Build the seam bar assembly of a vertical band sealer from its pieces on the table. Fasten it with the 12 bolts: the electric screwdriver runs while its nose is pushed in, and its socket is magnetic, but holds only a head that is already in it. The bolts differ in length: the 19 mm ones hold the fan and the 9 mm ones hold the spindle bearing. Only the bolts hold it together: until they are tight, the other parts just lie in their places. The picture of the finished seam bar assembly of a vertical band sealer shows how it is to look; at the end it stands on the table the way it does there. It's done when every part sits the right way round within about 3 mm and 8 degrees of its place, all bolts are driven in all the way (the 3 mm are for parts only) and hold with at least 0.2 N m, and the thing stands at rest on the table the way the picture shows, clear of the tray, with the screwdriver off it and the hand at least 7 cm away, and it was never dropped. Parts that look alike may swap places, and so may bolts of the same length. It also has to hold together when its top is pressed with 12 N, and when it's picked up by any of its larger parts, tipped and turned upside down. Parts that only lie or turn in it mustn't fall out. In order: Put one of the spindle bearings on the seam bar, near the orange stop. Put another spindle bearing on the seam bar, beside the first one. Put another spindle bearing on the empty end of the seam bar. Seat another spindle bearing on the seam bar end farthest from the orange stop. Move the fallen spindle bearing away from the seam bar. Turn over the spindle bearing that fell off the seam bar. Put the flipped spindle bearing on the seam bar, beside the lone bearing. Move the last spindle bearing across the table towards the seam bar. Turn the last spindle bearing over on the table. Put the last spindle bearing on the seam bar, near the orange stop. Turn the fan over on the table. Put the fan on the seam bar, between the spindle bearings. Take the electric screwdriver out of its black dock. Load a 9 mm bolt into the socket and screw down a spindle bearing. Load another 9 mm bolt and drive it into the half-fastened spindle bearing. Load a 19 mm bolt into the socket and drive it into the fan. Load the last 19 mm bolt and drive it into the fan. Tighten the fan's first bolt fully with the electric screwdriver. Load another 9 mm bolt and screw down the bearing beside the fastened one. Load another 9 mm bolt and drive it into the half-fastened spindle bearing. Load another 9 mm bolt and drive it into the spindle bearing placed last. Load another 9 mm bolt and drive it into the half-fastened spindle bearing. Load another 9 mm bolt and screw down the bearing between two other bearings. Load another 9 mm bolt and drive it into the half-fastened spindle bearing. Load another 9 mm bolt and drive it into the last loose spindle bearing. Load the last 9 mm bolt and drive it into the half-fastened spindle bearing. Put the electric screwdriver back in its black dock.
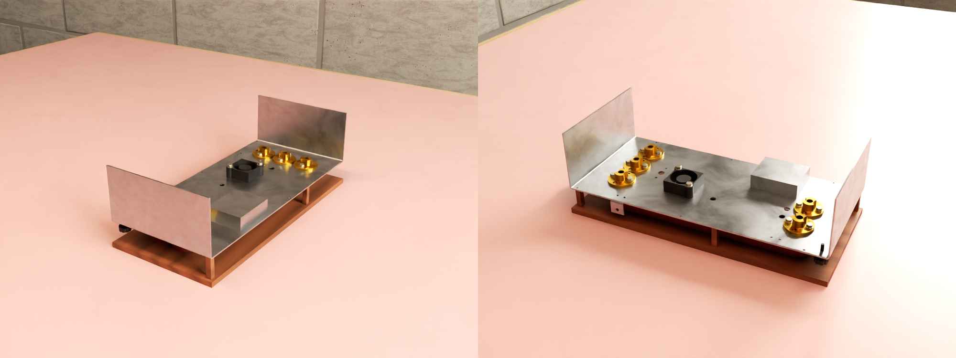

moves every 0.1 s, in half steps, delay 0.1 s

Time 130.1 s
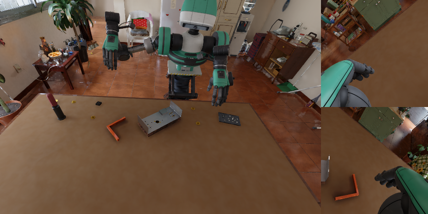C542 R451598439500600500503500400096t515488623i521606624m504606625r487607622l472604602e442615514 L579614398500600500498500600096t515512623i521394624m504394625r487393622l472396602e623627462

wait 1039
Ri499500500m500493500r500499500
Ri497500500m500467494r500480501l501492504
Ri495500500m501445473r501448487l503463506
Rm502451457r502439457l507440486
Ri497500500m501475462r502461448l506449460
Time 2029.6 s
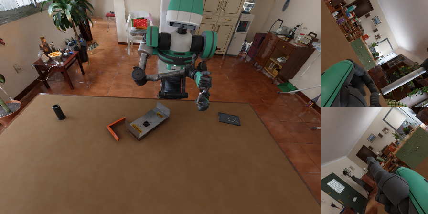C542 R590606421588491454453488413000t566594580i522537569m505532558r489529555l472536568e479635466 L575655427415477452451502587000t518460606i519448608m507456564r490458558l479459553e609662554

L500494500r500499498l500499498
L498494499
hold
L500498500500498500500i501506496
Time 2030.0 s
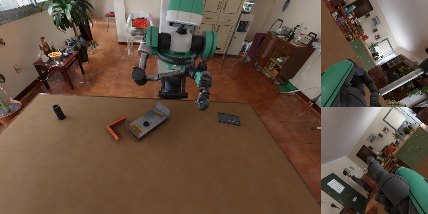C542 R589606421588491454453488413000t566594580i522537569m505532558r489529555l472536568e479635466 L574654427415477452451502587000t518460606i519448608m507455563r490457556l478458551e609662554

L500498500500492500500
L499498502500486500500
L497498501
hold
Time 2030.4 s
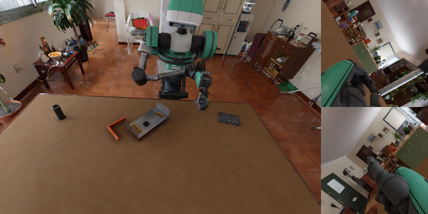C542 R590606421588491454453488413000t566594580i522537569m505532558r489529555l472536568e479635466 L574654427418477447445502584000t518461606i519448608m507455563r490457556l478458550e606662556

L500498500500508500500
L502500501500516500500
L503498502500520500500
L503498502500518500500
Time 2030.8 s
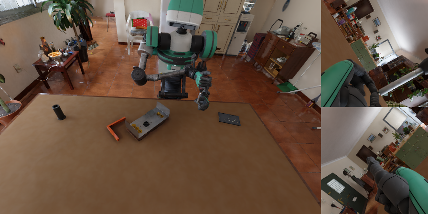C542 R590606421588492454453488413000t566594580i522537569m505532558r489529555l472536568e479635466 L574654427415477453451502587000t518461606i519448608m507455563r490457556l478458550e608662555

L503498502
hold
L502500501500492500500
L500500500500486500500
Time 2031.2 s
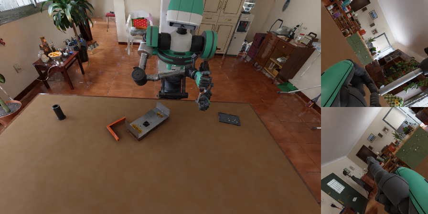C542 R590606421588491454453489413000t566594580i522537569m505532558r489529555l472536568e479635466 L575653427412477458456502590000t518461606i519448608m507455563r490457556l478458550e614662553

L498498499
hold
hold
hold
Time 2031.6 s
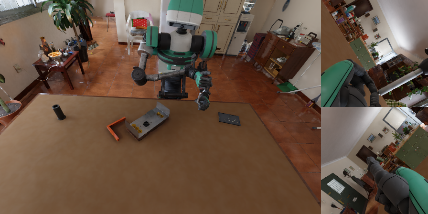C542 R589606421588491454453488413000t566594580i522537569m505532558r489529555l472536568e479635466 L575653427415477453451502587000t518461606i519448608m507455563r490457556l478458550e610662554

hold
hold
hold
hold
hold
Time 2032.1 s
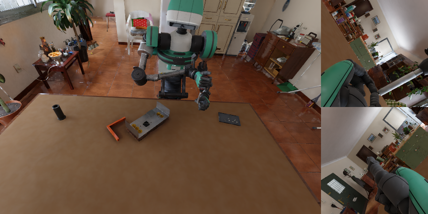C542 R590606421588491454453488413000t566594580i522537569m505532558r489529555l472536568e479635466 L575653427415477453451502587000t518461606i519448608m507455563r490457556l478458550e610662554

Lt500497499
Lt500498500i501505497r500500501l500500501
L498498499i501504497m500500501l500501502
L500498500t500499500i501503498m500501503r500501502
L499498502m500501504r500501503l501501502
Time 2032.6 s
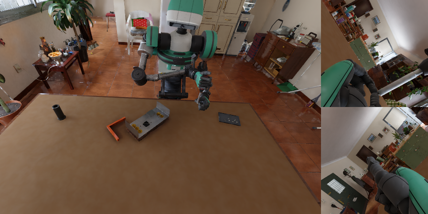C542 R590606421588491454453488413000t566594580i522537569m505532558r489529555l472536568e479635466 L575653427415477453451502587000t518461606i519449608m507455563r490457556l478458551e610662554

Lt500497498i500501500r500501503l501501502
Lm499500503l501501502
Lr500501502l500501502
Lt500498499m500500502
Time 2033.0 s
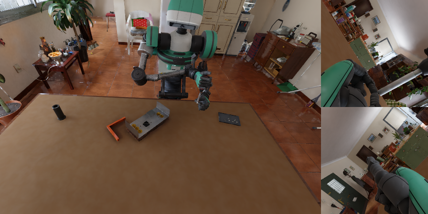C542 R589606421588491454453488413000t566594580i522537569m505532558r489529555l472536568e479635466 L575653427415477453451502587000t517461606i520450607m507456567r490458560l479460554e610662554

L500500500m500500502r500500502l500500502
L500504500
L500506500r500500501e496500499
L499508502
